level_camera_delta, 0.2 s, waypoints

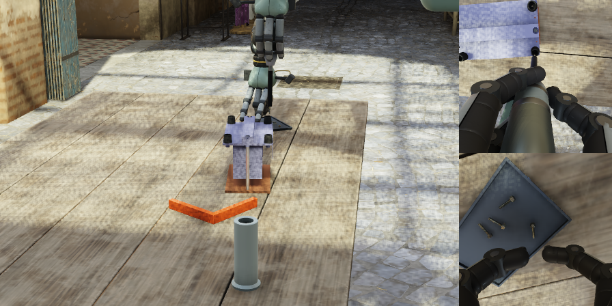R 91 530 2114, -2 100 -4, -38 -4 -92, 12, tips 0 -16 128, 23 103 129, 0 14 131, -23 102 129. L 95 284 1740, -1 100 -2, 19 2 98, 24, tips 0 18 144, 23 0 145, 0 -24 146, -23 3 143. Camera 568, 0 29 96, 100 1 0

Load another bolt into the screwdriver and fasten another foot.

R500511500501498500499t500500500i500500501m500500500 L500499500500500500486t500482492i500501500m500526489r500500500
